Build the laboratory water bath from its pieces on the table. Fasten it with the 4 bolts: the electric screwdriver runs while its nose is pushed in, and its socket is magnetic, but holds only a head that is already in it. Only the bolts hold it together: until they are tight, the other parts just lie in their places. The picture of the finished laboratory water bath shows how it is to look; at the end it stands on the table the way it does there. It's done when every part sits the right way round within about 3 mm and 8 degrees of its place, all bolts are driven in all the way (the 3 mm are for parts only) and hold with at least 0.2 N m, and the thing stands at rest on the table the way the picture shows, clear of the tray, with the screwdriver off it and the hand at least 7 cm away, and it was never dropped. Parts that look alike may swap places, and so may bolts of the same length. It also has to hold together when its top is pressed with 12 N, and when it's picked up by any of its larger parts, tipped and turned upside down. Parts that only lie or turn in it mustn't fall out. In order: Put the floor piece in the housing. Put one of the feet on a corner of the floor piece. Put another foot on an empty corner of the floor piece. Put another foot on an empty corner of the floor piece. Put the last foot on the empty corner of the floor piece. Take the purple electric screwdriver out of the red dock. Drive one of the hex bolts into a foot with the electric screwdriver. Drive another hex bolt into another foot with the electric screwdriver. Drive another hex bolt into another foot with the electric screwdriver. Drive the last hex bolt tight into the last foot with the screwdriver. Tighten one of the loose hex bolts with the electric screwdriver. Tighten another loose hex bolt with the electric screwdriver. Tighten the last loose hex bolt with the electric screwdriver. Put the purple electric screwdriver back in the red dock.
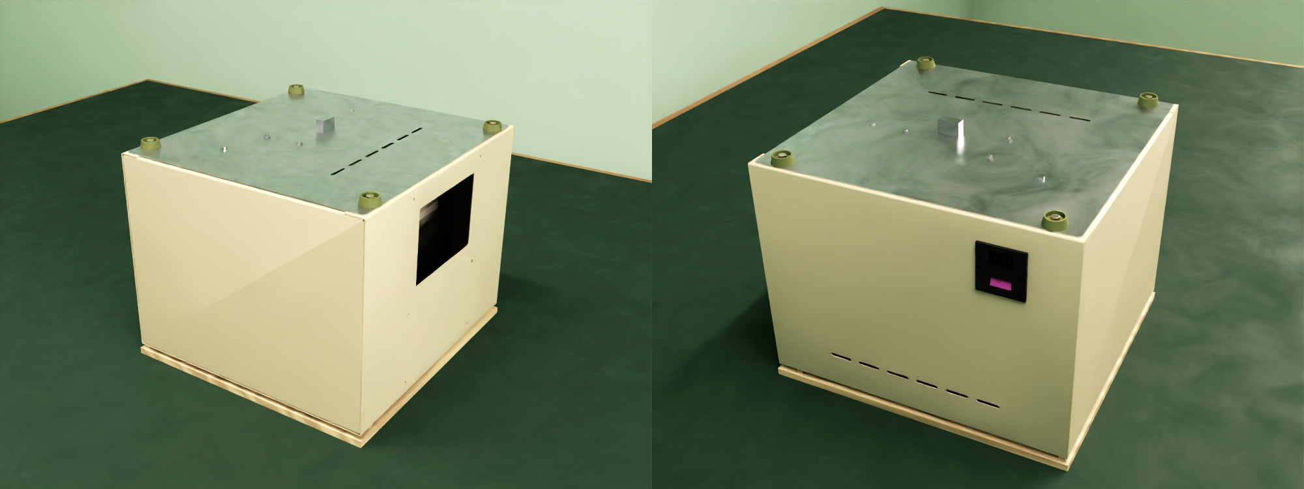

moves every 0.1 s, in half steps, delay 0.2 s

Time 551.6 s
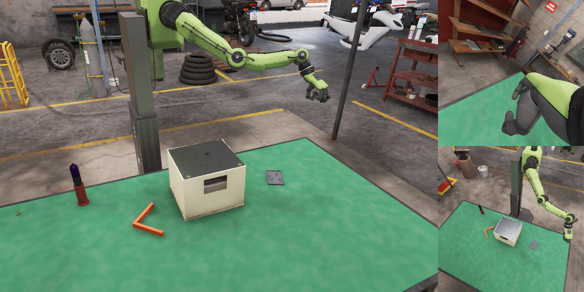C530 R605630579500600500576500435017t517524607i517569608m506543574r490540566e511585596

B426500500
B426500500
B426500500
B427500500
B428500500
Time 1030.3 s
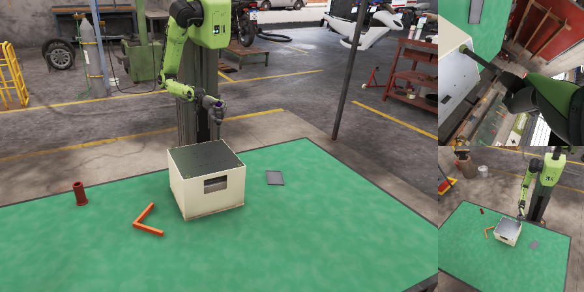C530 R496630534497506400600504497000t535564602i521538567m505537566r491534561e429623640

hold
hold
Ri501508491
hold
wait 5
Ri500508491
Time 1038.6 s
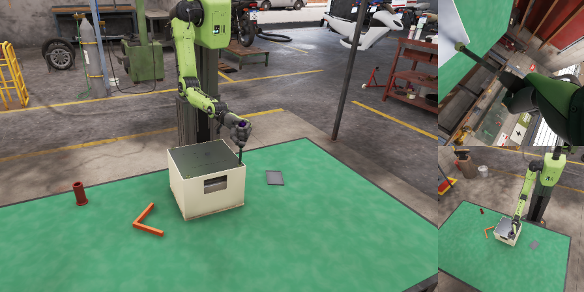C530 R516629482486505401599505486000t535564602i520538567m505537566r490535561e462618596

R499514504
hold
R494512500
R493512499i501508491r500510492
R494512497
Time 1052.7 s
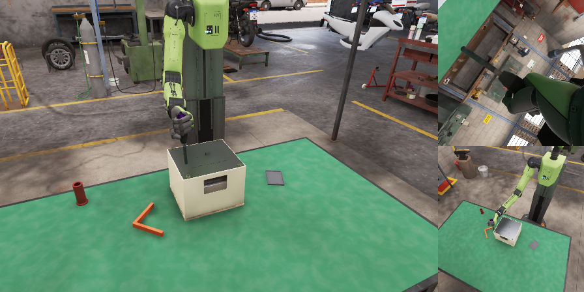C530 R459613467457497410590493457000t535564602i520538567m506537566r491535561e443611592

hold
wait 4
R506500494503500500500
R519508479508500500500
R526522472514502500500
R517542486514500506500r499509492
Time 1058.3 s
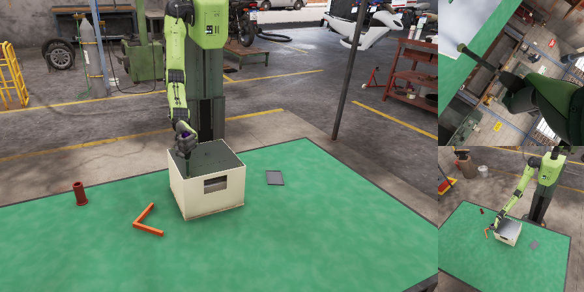C530 R462630464456506410590505456000t535564602i520538567m505537566r491534560e448607587

R499510496
R499510499
hold
R496510499
R496512499
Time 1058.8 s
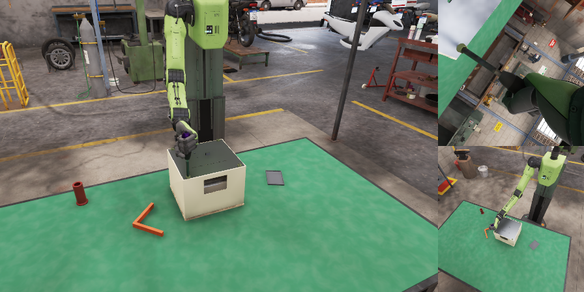C530 R463630464456507410590505456000t535564602i520538567m505537566r491534560e448607587

hold
Ri500508491
hold
hold
hold
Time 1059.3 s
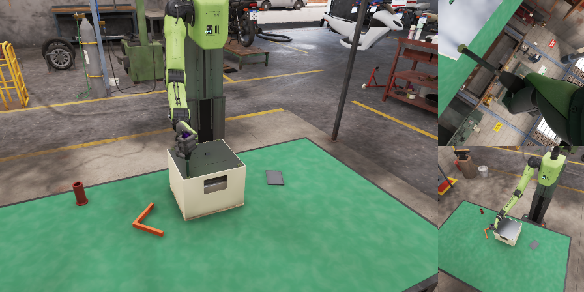C530 R463630464456506410590505456000t535564602i520538567m505537566r491534560e448607587

hold
hold
hold
Ri501508491
hold
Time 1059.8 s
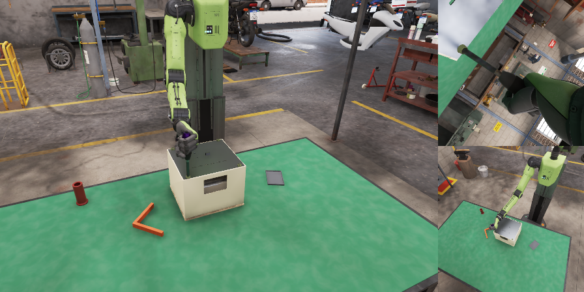C530 R463630465456506410590505457000t535564602i520538567m505537567r491535561e448608587

hold
hold
hold
hold
hold
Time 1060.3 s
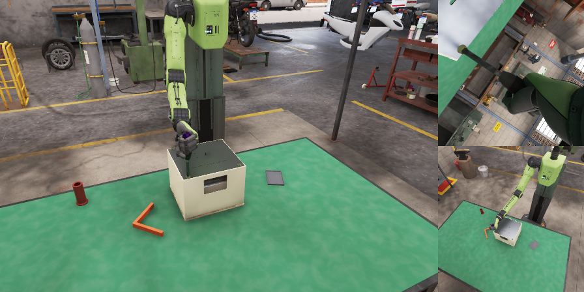C530 R463630464456506410590506457000t535564602i520538567m505537566r491535561e448607587

hold
Ri502508491
hold
hold
hold
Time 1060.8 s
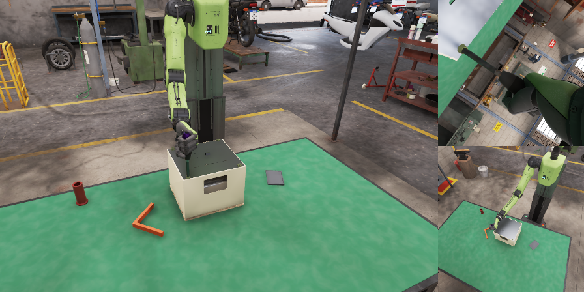C530 R463630464456506410590505457000t535564602i520538567m505537566r491535561e448607587

hold
hold
Ri501508491
hold
hold
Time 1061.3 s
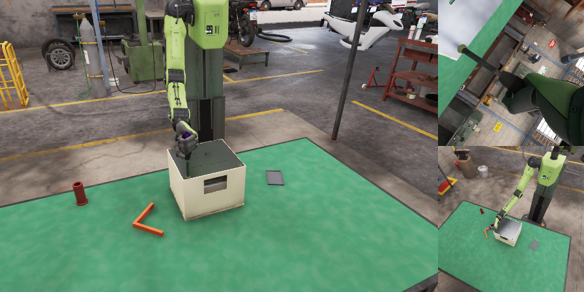C530 R463630464456506410590505456000t535564602i521538567m505537566r491535561e448607587

hold
hold
hold
Ri500508491
hold
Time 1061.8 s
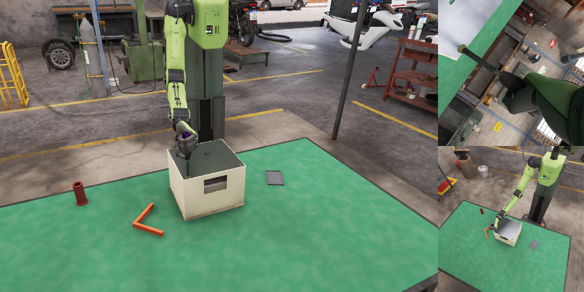C530 R463630464456506410590505456000t535564602i520538567m505537566r491535561e448607587

Rr499509492
hold
hold
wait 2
Ri501508491
hold
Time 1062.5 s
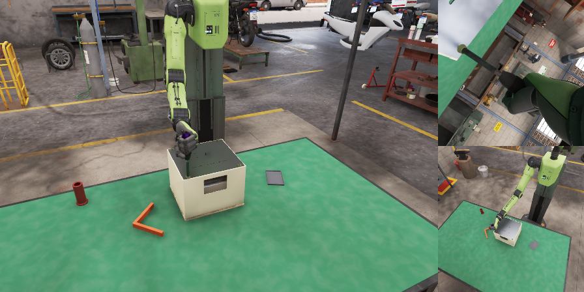C530 R463630464456506410590505456000t535564602i520538567m505537566r490534560e448607587

hold
hold
hold
hold
hold
Ri502508491
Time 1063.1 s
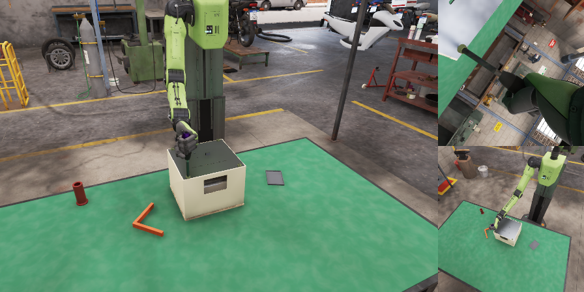C530 R463630464456506410590505456000t535564602i520538567m505537566r490534560e448607587

hold
hold
hold
hold
hold
hold
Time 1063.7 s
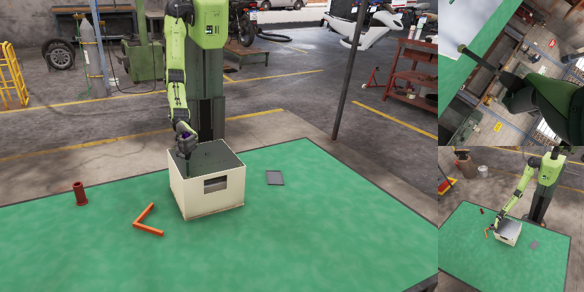C530 R463630464456506410590505456000t535564602i521538567m505537566r490534560e448607587

Ri501509491
Rr500510493
hold
hold
hold
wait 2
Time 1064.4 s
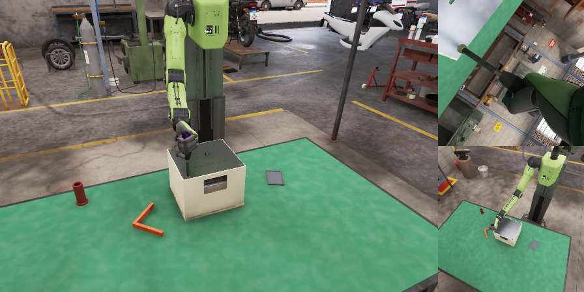C530 R463630464456506410590505456000t535564602i520538567m505537566r491535561e448607587

Ri500509491
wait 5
Ri501509491
Rr499509492
hold
hold
Ri502508491
hold
hold
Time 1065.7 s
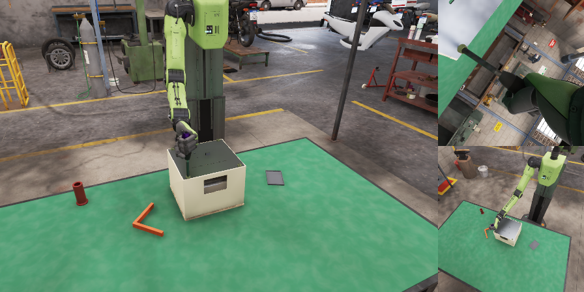C530 R463630464456506410590505456000t535564602i520538567m505537566r490535560e448607587

hold
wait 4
R496502499
R496486499
R496474499
R497462497
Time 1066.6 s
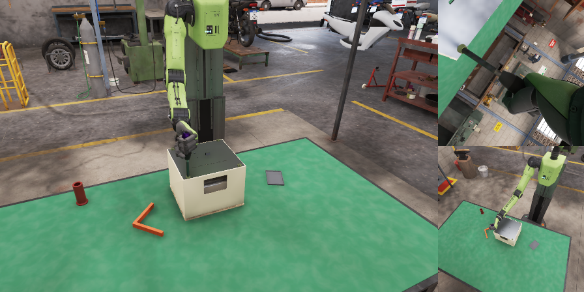C530 R463629464456507410590506456000t535564602i520538567m505537566r490534560e448608588

R497470503i500509491
Rr499510493
hold
R500500497500500500500
hold
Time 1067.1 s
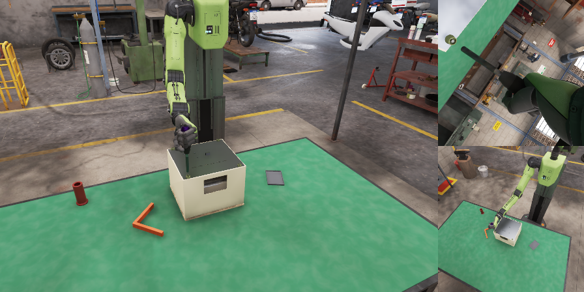C530 R462624464456506410590505456000t535564602i520538567m506537566r491534560e447608588

R501498501
hold
hold
hold
hold
